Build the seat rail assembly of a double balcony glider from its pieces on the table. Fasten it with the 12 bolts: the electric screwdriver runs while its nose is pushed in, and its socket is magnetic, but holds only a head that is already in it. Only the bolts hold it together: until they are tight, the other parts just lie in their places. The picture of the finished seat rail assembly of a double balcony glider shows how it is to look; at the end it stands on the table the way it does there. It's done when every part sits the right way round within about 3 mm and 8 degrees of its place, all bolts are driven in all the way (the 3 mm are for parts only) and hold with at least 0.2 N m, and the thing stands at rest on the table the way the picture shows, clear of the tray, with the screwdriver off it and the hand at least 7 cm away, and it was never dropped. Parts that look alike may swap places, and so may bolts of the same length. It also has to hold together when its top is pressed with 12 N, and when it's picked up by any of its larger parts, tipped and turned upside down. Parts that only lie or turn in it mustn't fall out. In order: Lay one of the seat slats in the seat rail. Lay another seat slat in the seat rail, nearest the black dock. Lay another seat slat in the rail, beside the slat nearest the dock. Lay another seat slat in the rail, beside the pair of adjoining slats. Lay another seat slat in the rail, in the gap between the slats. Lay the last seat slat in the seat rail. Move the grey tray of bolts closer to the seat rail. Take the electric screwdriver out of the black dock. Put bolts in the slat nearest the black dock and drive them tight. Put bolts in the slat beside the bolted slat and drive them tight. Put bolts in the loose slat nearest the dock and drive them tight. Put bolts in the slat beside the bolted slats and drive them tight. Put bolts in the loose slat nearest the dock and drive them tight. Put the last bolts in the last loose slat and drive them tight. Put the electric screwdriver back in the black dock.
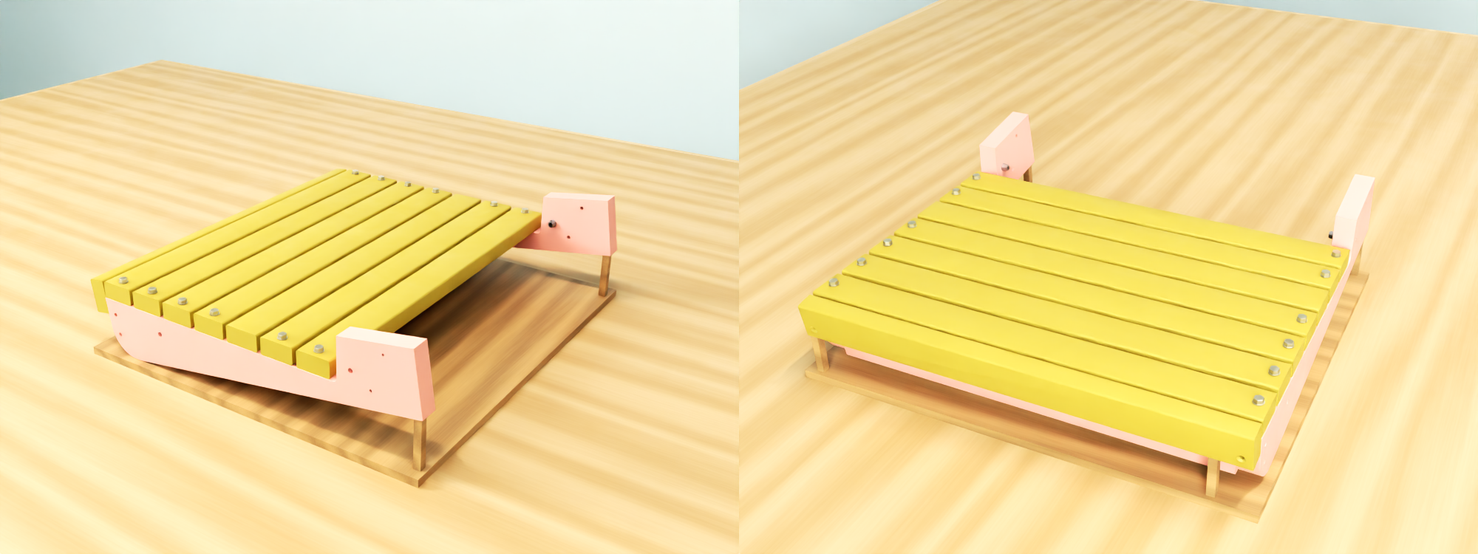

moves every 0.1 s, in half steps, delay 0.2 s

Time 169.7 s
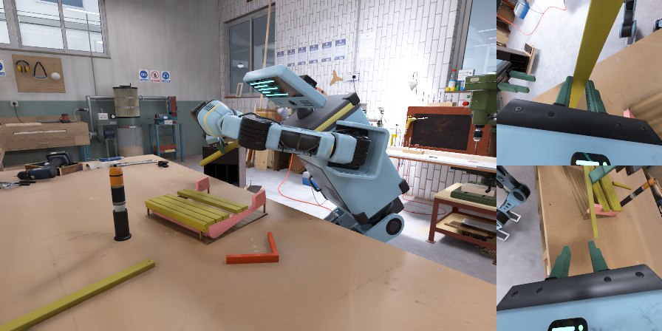C513 R464555606497561421435438455035e534541680 L475553563535575556497561421026e502526471

B494526452
B495523457
B496519463
B496515470
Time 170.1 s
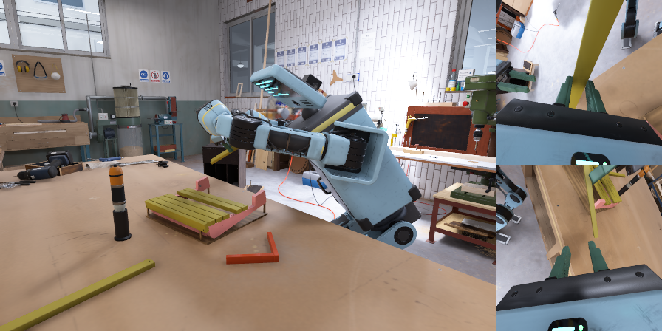C513 R478555614485561422429438466035e558541676 L483553570543575550485561422026e495526475

B497511479
B498507486
hold
hold
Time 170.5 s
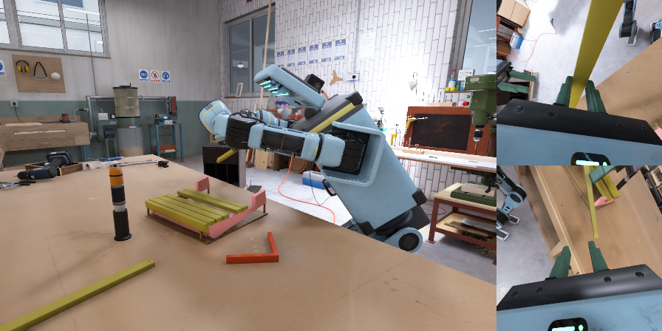C513 R485555617479561424427438471035e570541674 L487553573547575547479561424026e492526477

hold
hold
hold
hold
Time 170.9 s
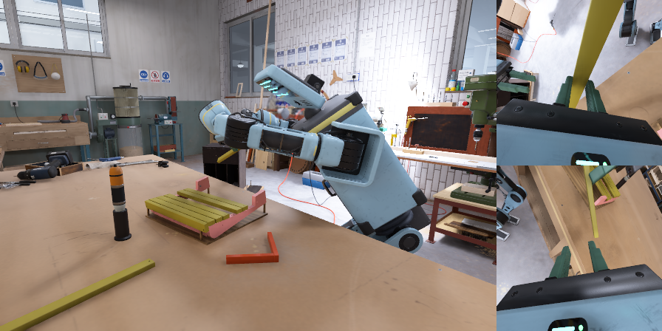C513 R485556618479561424427439471035e570541674 L487553573547575547479561424026e492526478

hold
hold
hold
hold
L500500500
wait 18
L498498493499500502500
L492496474498502506500
L484494452497504513500
L475492431494504521500
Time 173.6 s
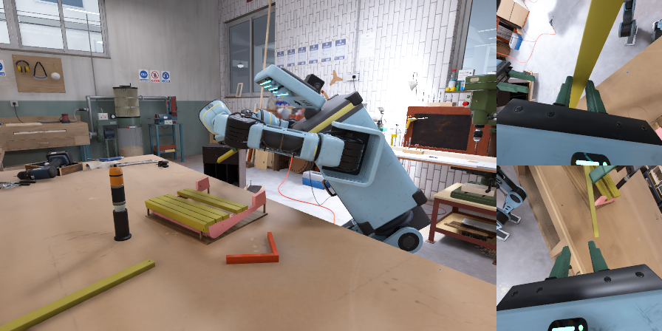C513 R485556618479561424427438471035e570541674 L486553571545576546478560423026e492525476

L470494414493504525500
L467496402492506527500e508474420
L465496398492506527500
L465498400492506527500
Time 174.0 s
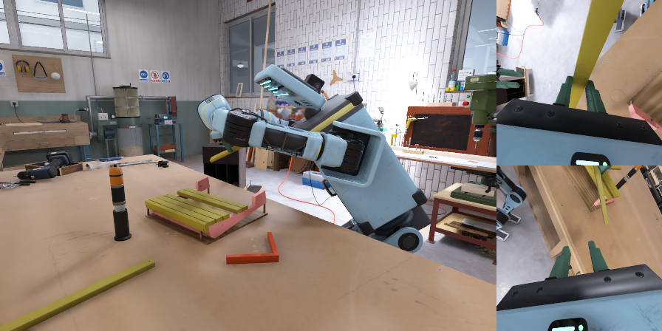C513 R485555618479561424427438471035e570541674 L480552553532585541465551422026e493520461

L467502402491506526500
L470504401491506526500e523486424
L470508401491506528500
L468512400491506528500
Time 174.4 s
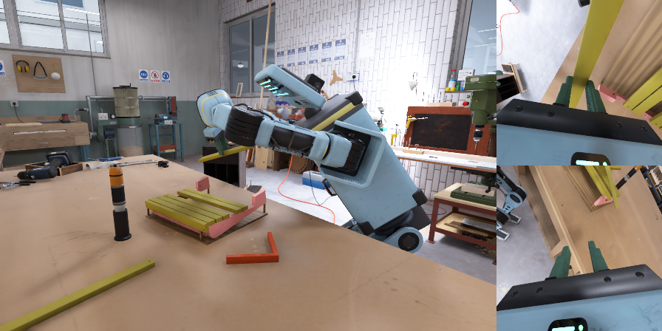C513 R485556618479561424427438471035e570541674 L473552531516592535452538421026e497518444

L464516399492506527500
L462522398492506527500e534510426
L464528399492506527500
L466534406493506525500
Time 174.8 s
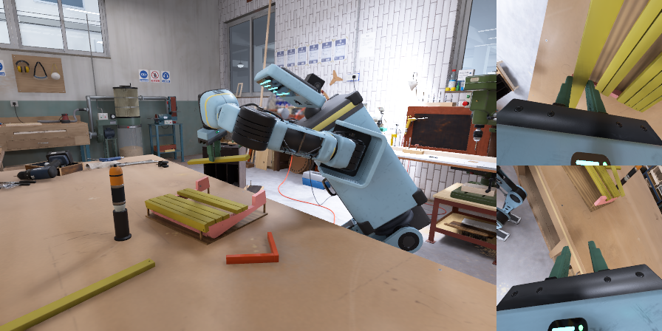C513 R485556618479561424427439471035e570541674 L465556509497596529442522422026e504519427

L470544411492504524500
L475554421491504521500e538526444
L480564431494504518500
L487564452496502512500
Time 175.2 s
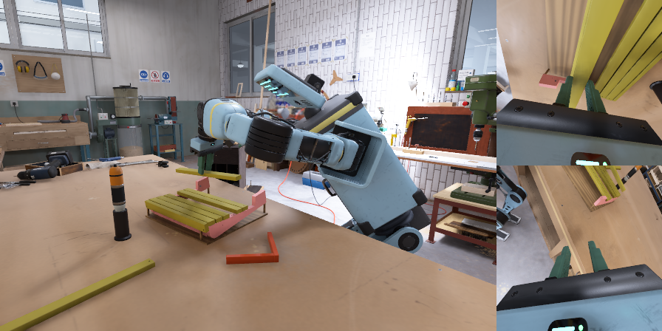C513 R485556618479561424427438471035e570541674 L459566490481595524436507423026e512525413

L492558471498502506500
L496546489
L498532499500500503500
L499516502
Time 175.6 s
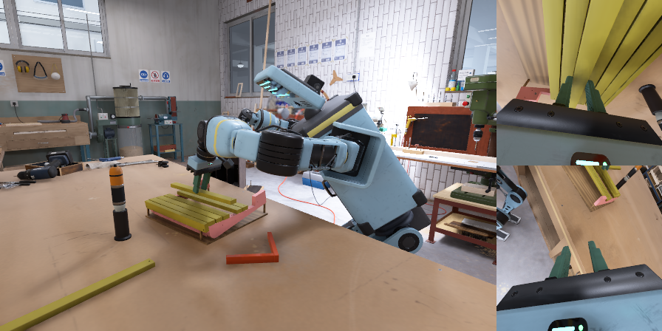C513 R485555618479561424427438471035e570541674 L457578482476594523435502424026e516531408

L500504500
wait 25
L500502500
L500506500501498498500
L500510500
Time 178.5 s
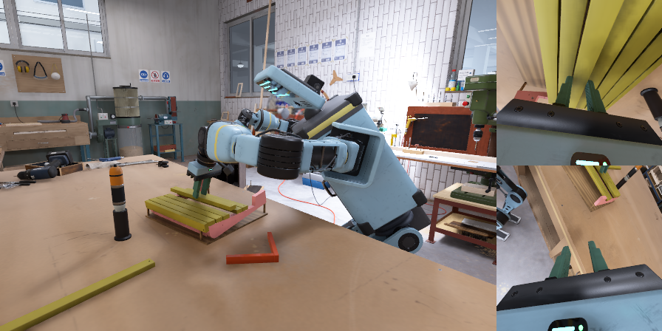C513 R485556618479561424427438471035e570541674 L457580482475594523435501424026e516532407

L500508497
L500506497
L500508497
L500508500
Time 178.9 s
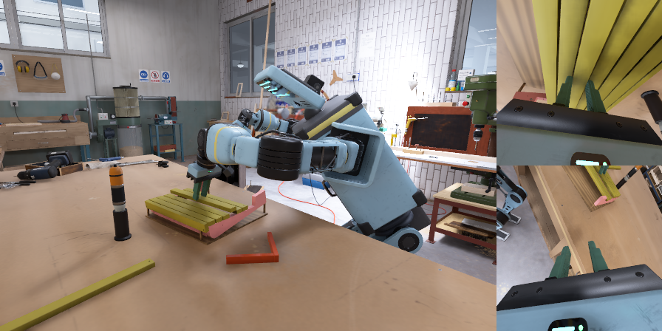C513 R485556618479561424427439471035e570541674 L456582482475594523436502424026e516533407

L500508500e500494500
L500508500
L500500500
hold
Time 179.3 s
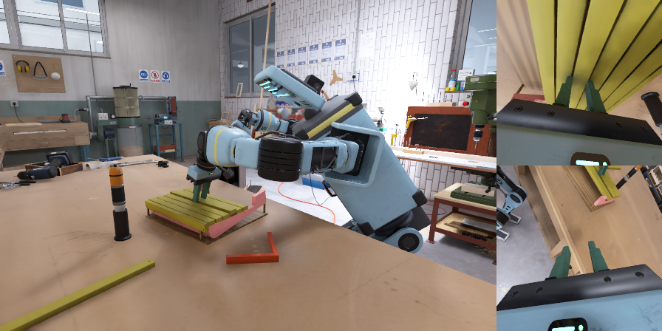C513 R485556618479561424427439471035e570542674 L456584482475594523436502424026e516533407

hold
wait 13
L500500500500500500514
L500500500500500500504
hold
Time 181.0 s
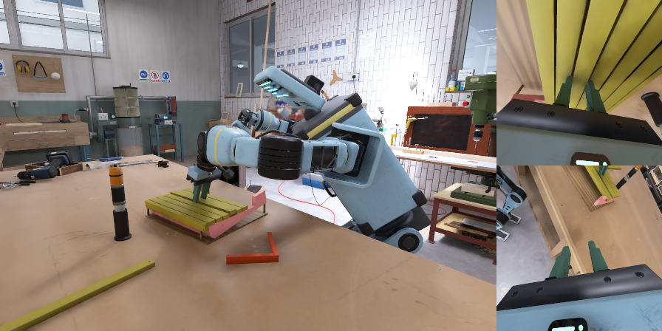C513 R485556618479561424427438471035e570542674 L456584482475594523435502424031e516533407

hold
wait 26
L500498500
L500486500
L501470498500498500514
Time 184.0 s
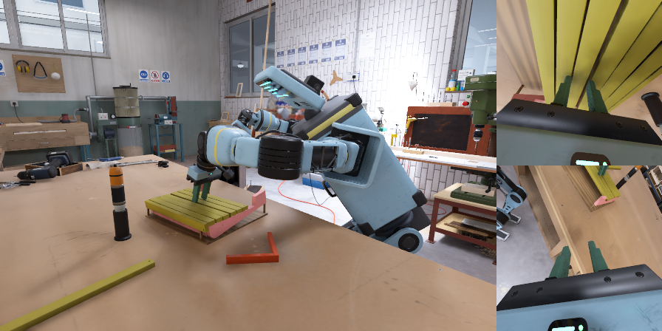C513 R485556618479561424427438471035e570542674 L456584482475594523435502424030e516533407

L494462485498492499500
L486462469500482497500
L481472455501474496500
L479482446500468493500
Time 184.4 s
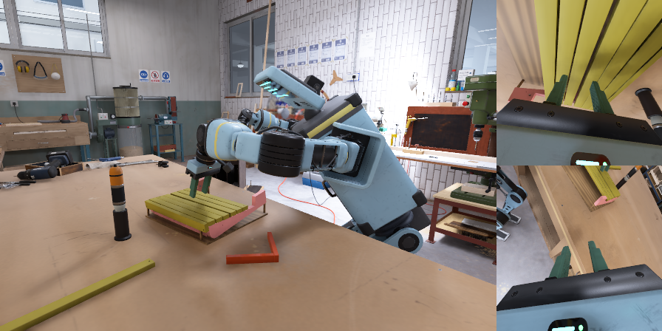C513 R485556618479561424427438471035e570542674 L455577479475594521441502419044e517530407

L479490441500466493500
L481492440499464494500
L485494438499464494500
L486496439499464494500
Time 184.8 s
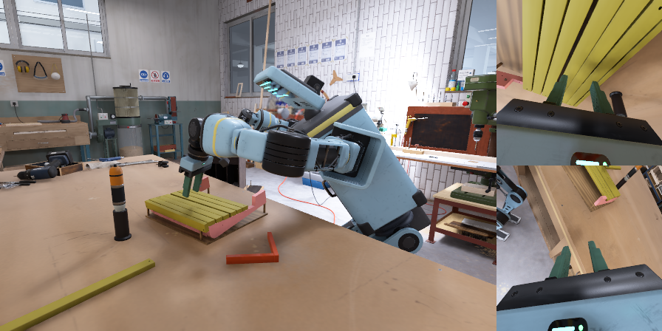C513 R485556618479561424427438471035e570542674 L451574466475596515463505407044e519530404

L482496438499464494500
L482500438499466494500e506494495
Re500498500 L482504438499466494500
L482508438499466494500e504498498
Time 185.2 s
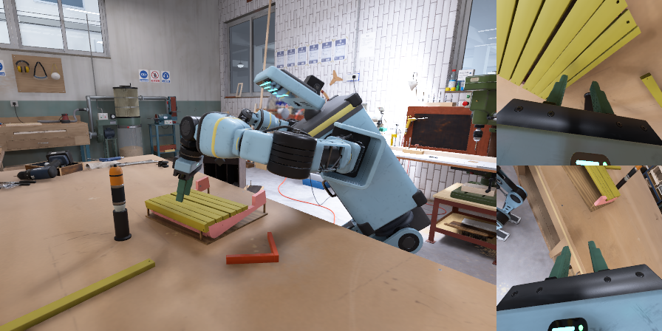C513 R485555618479561424427439471035e570541674 L447573453476597508489506401044e522530402

L481510440500464493500
L477500437499464494500
L481504435499464494500
L484504435499466494500
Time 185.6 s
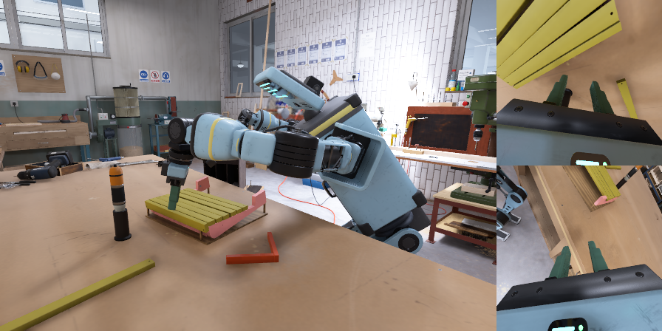C513 R485555618479561424427438471035e570542674 L443574439479598502516506401044e522530402

L484504435499466494500
L483506439499466494500
L481512440499464494500
L479518439499464494500
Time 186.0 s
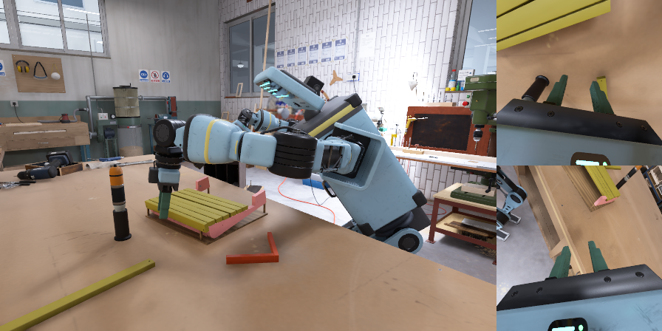C513 R485556618479561424427438471035e570542674 L440575425484599497542504409044e521530403

L477520437499466494500
L477520437499466494500
L478524440499468494500e473500525
L480526444499472494500
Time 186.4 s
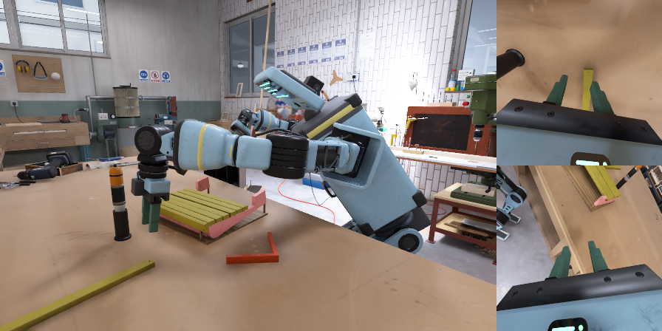C513 R485556618479561424427439471035e570542674 L435579412490599494564502423044e517532406

L483528457500480497500
L486528469498488499500
L491516483
hold
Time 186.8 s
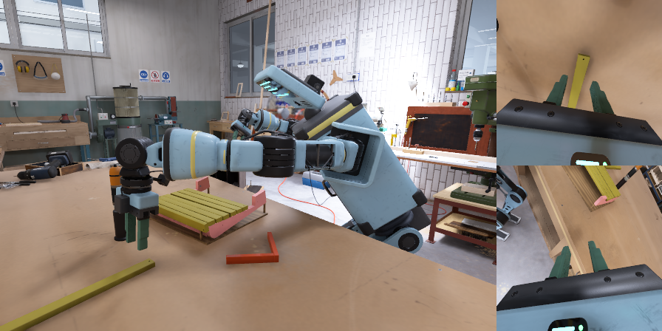C513 R485556618479561424427439471035e570541674 L431585402494600493576500435044e511533412

hold
L500500500
hold
hold
hold
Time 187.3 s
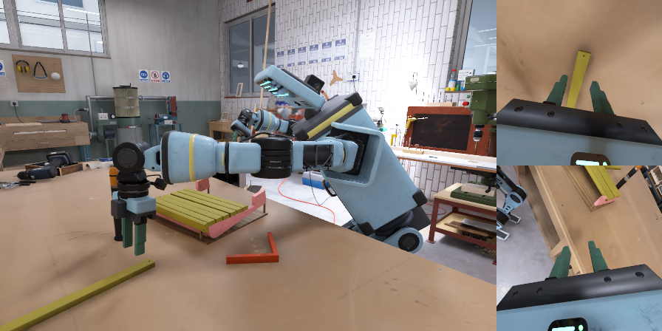C513 R485556618479561424427438471035e570541674 L431586401494599492576499435044e511534412

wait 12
L498502496
L485506483498500503500
L472510471492500507500
L463516459485500513500
L461518455479500517500
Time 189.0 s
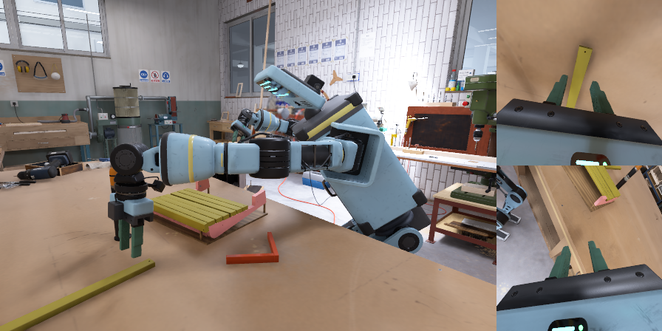C513 R485556618479561424427438471035e570541674 L428587397492599490576500435044e509535415

L466522456479500517500
L470524467483500515500
L483532479490500510500
L493536492
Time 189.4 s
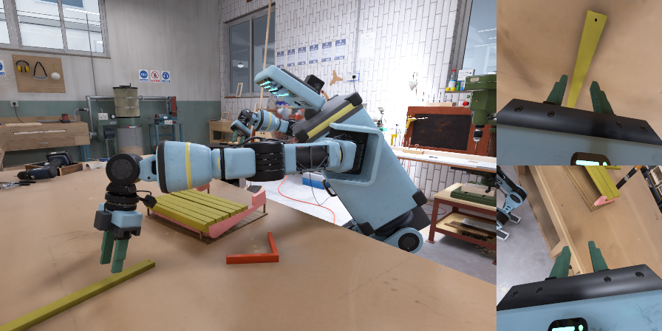C513 R485556618479561424427438471035e570541674 L420592389480595476576499435044e507538417

L498528496498500503500
L498518499499500502500
hold
hold
